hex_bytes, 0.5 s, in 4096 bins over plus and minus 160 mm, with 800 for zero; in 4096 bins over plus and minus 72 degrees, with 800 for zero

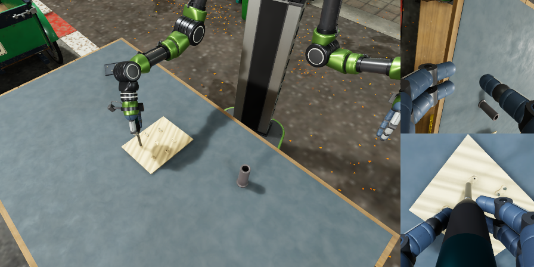R -257 861 718, 0 100 -2, -6 2 100, 21, tips 0 -21 145, 12 17 146, -12 16 146. L 612 735 584, -31 84 -45, -50 -55 -67, 26, tips 0 22 146, 12 -21 147, -12 -21 147. Base. Camera 992, 0 78 63, 100 0 0

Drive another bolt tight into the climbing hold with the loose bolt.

7B48CD80F8F08517FEF38800800800800800800800800800801803804800800800CB4800800800800800800800800800800800800
